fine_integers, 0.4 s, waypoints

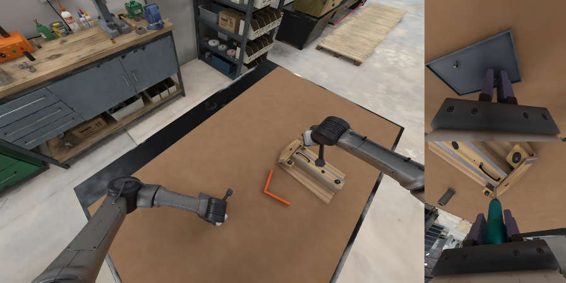R 542 -435 226, 31 -29 -90, 4 95 -30, 34. L 271 -13 20, 0 0 -100, -76 -65 0, 11. Base. Head 0 60. Camera 227 0 767, 50 0 -87, 0 -100 0
54208,-43488,22612,-107,27928,-4331,3399,27061,-1276,2038,-28479,13173,25,1124,0,0,0,13,10458

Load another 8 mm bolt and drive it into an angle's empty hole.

54213,-43526,22609,-106,27912,-4341,0,27139,-1328,2121,-28421,13296,14,1824,-25,-23,-11,22,10455
